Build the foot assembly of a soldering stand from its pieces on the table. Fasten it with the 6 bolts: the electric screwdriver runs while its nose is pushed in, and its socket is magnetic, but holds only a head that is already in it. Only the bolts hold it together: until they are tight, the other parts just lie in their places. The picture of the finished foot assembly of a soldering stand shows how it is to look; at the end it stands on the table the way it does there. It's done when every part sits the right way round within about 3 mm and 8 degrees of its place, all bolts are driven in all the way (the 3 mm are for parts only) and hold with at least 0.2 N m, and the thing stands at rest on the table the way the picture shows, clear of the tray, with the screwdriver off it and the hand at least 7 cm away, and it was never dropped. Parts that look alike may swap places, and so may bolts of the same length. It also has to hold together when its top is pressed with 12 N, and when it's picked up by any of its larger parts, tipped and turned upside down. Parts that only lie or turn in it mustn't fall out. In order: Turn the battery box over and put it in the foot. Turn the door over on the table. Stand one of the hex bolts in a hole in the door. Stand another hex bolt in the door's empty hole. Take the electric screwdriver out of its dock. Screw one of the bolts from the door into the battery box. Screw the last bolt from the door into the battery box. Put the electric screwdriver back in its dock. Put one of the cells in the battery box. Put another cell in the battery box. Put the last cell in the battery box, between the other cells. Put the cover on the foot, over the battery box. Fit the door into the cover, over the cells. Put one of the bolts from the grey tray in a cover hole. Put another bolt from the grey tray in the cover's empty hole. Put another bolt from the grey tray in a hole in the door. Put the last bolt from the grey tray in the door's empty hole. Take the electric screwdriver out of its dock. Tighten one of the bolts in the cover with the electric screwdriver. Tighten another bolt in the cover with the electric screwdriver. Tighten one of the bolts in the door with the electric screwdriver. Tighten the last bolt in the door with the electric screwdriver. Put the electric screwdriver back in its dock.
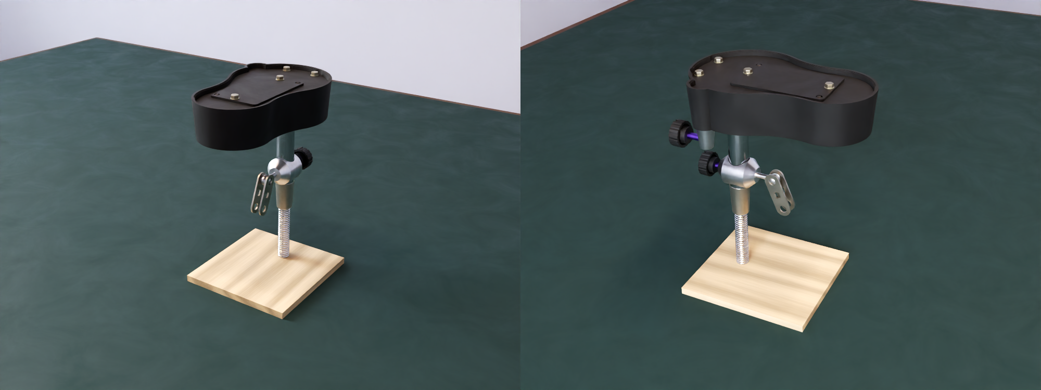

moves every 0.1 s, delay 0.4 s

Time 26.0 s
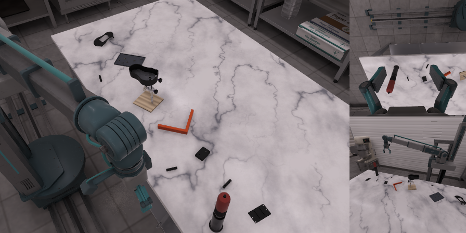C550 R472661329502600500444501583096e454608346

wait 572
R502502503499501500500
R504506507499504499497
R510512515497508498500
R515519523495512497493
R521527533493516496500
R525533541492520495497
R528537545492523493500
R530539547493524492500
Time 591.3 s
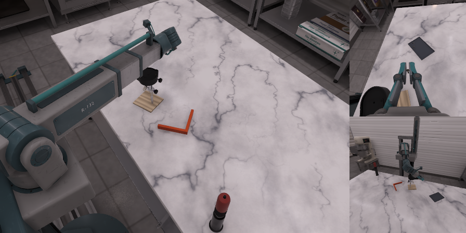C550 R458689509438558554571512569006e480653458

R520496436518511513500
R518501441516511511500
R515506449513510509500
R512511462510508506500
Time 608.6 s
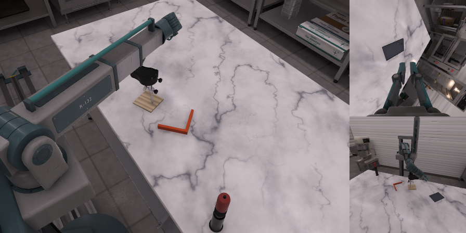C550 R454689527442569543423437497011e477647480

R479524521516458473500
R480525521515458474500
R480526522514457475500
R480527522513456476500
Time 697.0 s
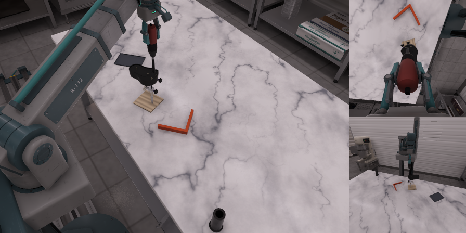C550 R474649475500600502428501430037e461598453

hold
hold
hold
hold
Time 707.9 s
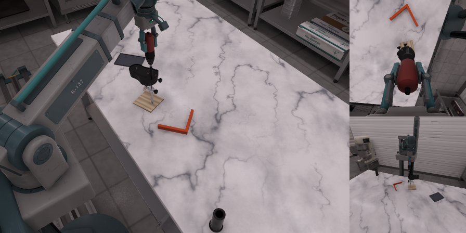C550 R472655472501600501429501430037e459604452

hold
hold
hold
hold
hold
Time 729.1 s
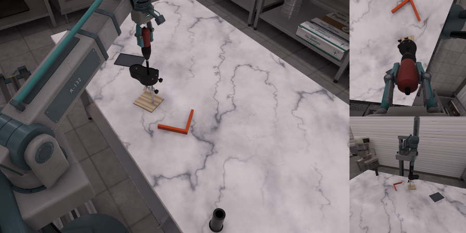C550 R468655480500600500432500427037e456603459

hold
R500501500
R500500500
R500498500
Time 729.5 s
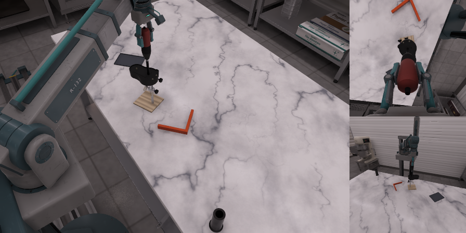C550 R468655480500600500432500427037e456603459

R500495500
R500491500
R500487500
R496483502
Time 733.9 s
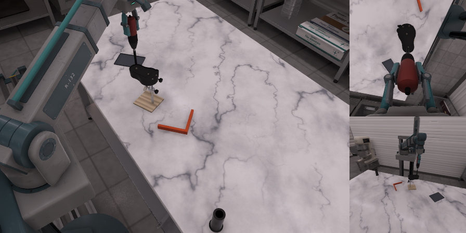C550 R455650489500600501440501420037e445598466

hold
R500499500
hold
hold
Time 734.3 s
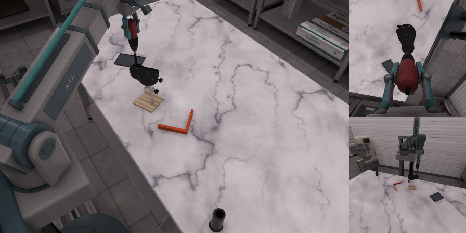C550 R455652488500600501440501420037e445600466

hold
hold
hold
hold
hold
R499498500
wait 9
R500499500499500500500
hold
hold
hold
hold
hold
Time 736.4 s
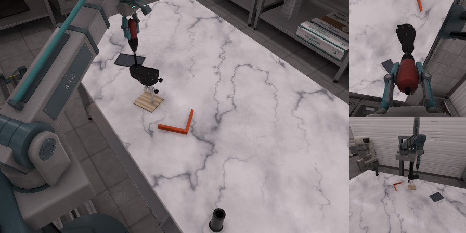C550 R455652488500600501440501420037e445600466

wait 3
R500500500
R500501500
R500502500
R500502500
hold
R500501500
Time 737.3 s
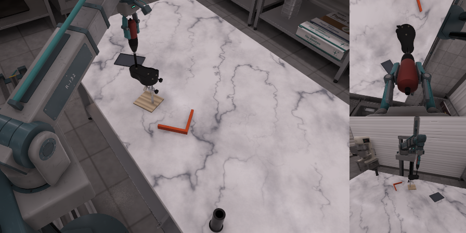C550 R455652488500600500440500420037e445600466

hold
R500501499
R500501499
hold
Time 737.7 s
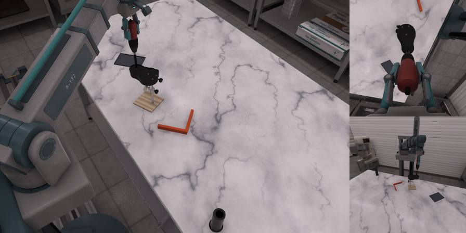C550 R455653488500600500440500420037e445601466

R500502500
hold
hold
hold
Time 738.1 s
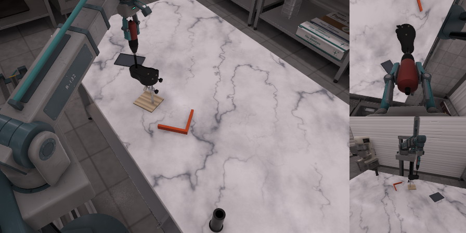C550 R455653488500600501440500420037e445601466

R500502500
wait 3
R500502500
hold
hold
R500502500
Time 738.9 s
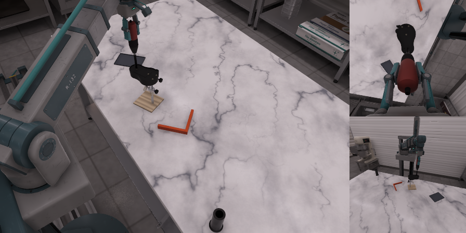C550 R455653488500600500440500420037e445602466

hold
R500503500
hold
R500502500
hold
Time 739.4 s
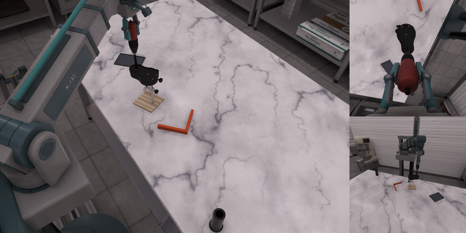C550 R454653488500600500440500420037e445602466

hold
R500502500
hold
hold
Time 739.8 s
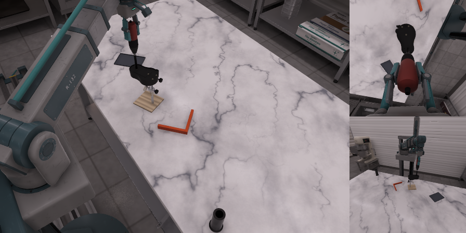C550 R455654488500600500440501420037e445602466

hold
R500502500
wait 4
R500503500
hold
R500502500
hold
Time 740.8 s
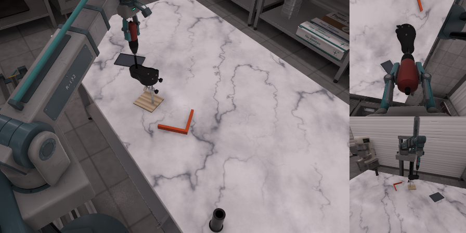C550 R455654488500600500440501420037e445602466

R500502500
hold
hold
hold
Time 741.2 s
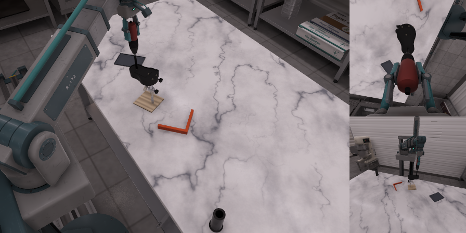C550 R455654488500600500440501420037e445602466

hold
hold
hold
hold
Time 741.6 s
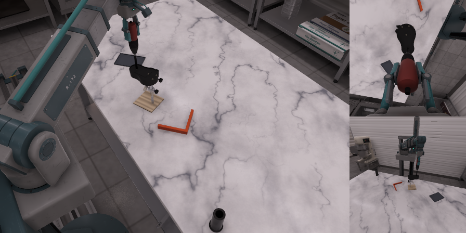C550 R455654488500600500440500420037e445602466

hold
hold
hold
R500502500
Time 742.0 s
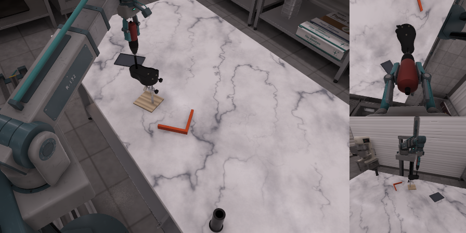C550 R455654488500600500440501420037e445602466

hold
R500503500
hold
hold
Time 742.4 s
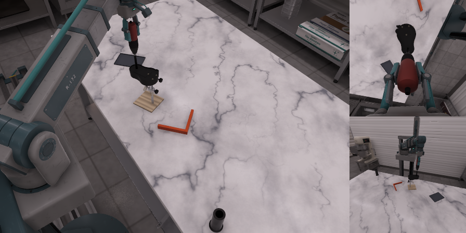C550 R455654488500600500440501420037e445602466

R500502500
hold
hold
hold
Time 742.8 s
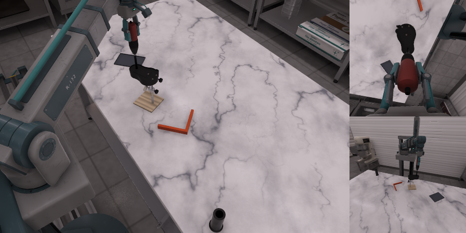C550 R455654488500600500440501420037e445602466

R500503500
hold
hold
hold
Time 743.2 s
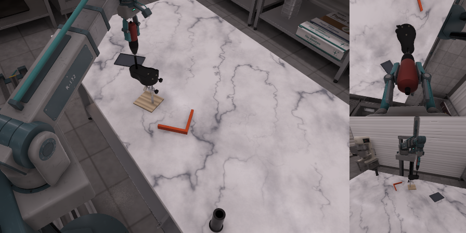C550 R455654488500600500440501420037e445602466

R500502500
hold
hold
hold
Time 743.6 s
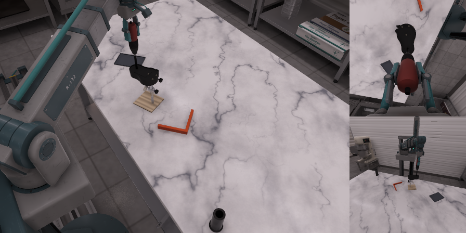C550 R455655488500600500440501420037e445603466

hold
hold
hold
hold
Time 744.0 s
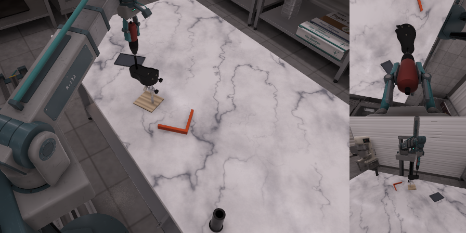C550 R455655488500600500440501420037e445603466

hold
R500503500
hold
hold
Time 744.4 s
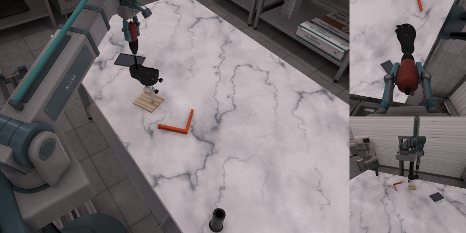C550 R455655488500600500440501420037e445603466

R500502500
hold
hold
R500503500
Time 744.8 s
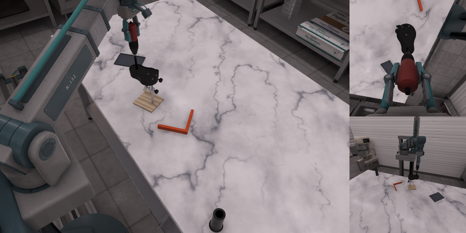C550 R455655488500600501440501420037e445603466

hold
hold
R500502500
hold
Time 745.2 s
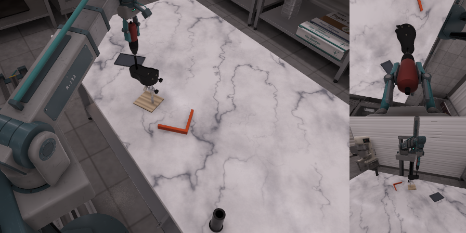C550 R455655488500600501440501420037e445603466

hold
hold
hold
hold
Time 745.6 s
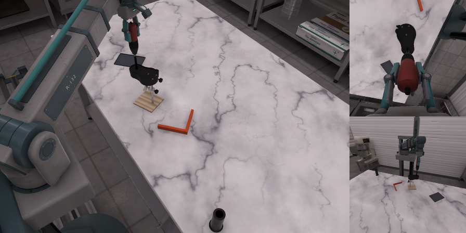C550 R455655488500600501441501419037e445603466

hold
hold
hold
hold
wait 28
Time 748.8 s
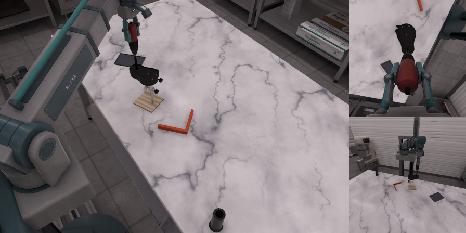C550 R455655488500600501440501420037e445603466

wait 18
R500501500
R500499500
R500497500
R500494500
R500491499
R500486499
R501483496500501500500
R504484491500502500500
R509487482500503500500
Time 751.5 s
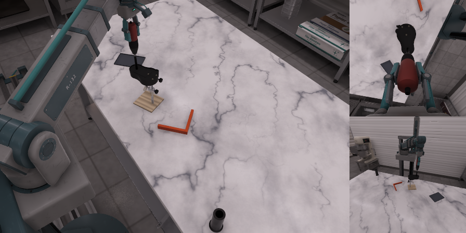C550 R455654488500600500440500420037e445602466

R514489470500505500500
R521491457500507500500
R527493447500510500500
R531495440500511500500
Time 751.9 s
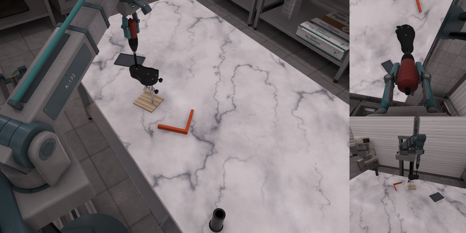C550 R455650487500600500439500421037e446598464

R532496437500513500500
R532496435500513499500
R532496435500514499500
R532496436500514499500
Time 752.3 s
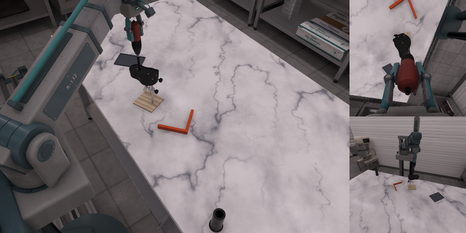C550 R463647472500600501432500427037e452597451

R531496438499515500500
R531496438499516500500
R532496438499517500500
R534496436500517500500
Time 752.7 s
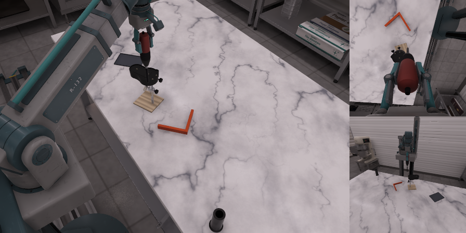C550 R472647455500600501424501435037e459597433

R535497436500517500500
R535498435500518499500
R534501435499518499500
R533505436499518499500
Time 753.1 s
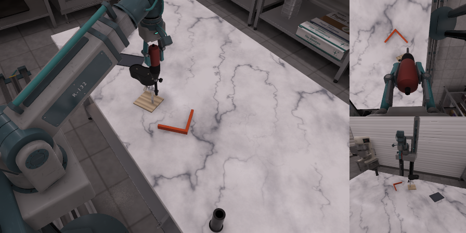C550 R481646436500600501414501449037e466597417

R532509438499518500500
R531513439499518500500
R530516438499518500500
R531517437499518500500
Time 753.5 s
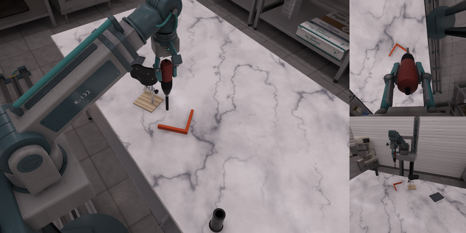C550 R492646416501600501406501466037e474597401

R532519437500518499500
R533519438500518499500
R533519438500518499500
R532519438499518500500
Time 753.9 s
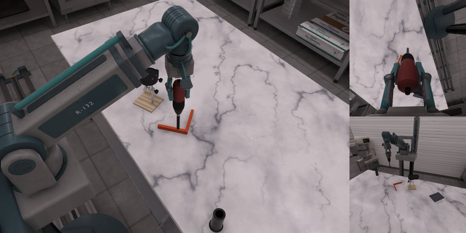C550 R502650394500600501401500487037e481601386

R532518437499517500500
R531518437499516500500
R531518437499516499500
R531518438499515499500
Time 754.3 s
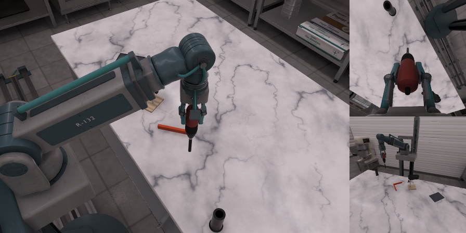C550 R511656378501600501400501504037e489606370

R532518439499515500500
R530517444500513500500
R526516451500511500500
R519514463500508499500
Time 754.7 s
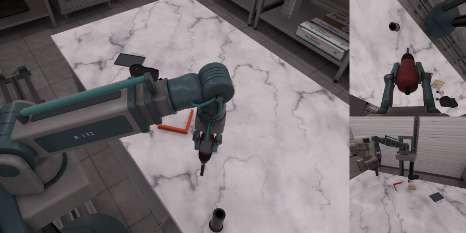C550 R520662358501600501402501521037e497610355

R513511476
R507507487499503500500
R504504494
hold
